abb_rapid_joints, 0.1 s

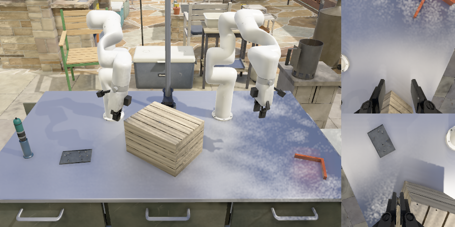R joints -3 -16 21 130 -4 70 -51, 419 -237 234, -4 -19 -98, -94 35 -3, 6. L joints 1 -24 -15 136 -7 67 -91, 401 431 249, 0 0 -100, 98 17 0, 50. Camera 1581 5 976, -85 1 -53, 1 100 0
T_ROB_R: MoveAbsJ [-2.9,-15.6,21.1,130.4,-4.4,69.9,-50.6], vmax, fine, tool0;
T_ROB_R: g_MoveTo 6.0;
T_ROB_L: MoveAbsJ [0.8,-23.9,-15.2,135.9,-6.5,67.4,-90.6], vmax, fine, tool0;
T_ROB_L: g_MoveTo 50.4;

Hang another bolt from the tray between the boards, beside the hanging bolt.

T_ROB_R: MoveAbsJ [-0.9,-13.1,25.2,122.9,-2.2,76.7,-40.2], vmax, fine, tool0;
T_ROB_R: g_MoveTo 0.4;
